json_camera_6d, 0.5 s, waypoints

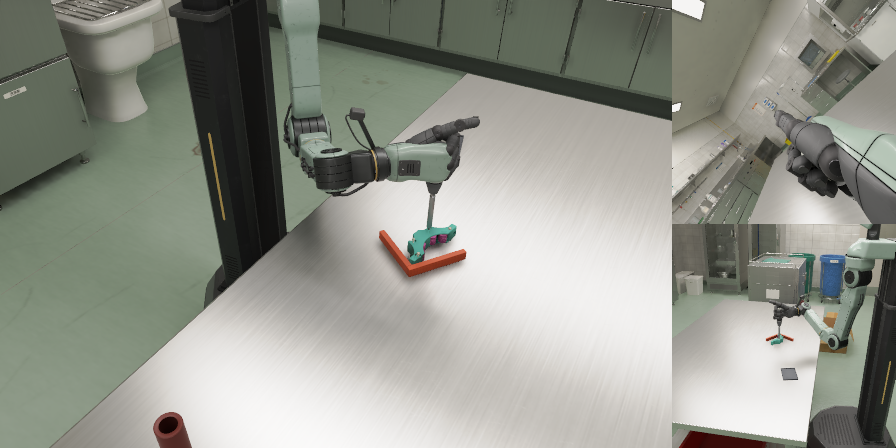R 236 -179 1109, 64 -48 60, 77 37 -52, 0, tips 80 114 95, 29 41 75, 7 38 74, -15 40 80. Base. Camera 1542, -1 -78 -63
{"arm": {"position": [0.236, -0.179, 1.109], "rotation": [-0.030, -0.794, -0.607, 0.767, 0.371, -0.523], "gripper": 0.000, "thumb": [0.080, 0.114, 0.095], "index": [0.029, 0.041, 0.075], "middle": [0.007, 0.038, 0.074], "ring": [-0.015, 0.040, 0.080]}, "base": [0.000, 0.000, 0.000]}

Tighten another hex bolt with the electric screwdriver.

{"arm": {"position": [0.236, -0.173, 1.113], "rotation": [-0.030, -0.798, -0.602, 0.769, 0.366, -0.524], "gripper": 0.000, "thumb": [0.079, 0.114, 0.096], "index": [0.029, 0.044, 0.072], "middle": [0.007, 0.041, 0.070], "ring": [-0.015, 0.042, 0.076]}, "base": [0.000, 0.000, 0.000]}
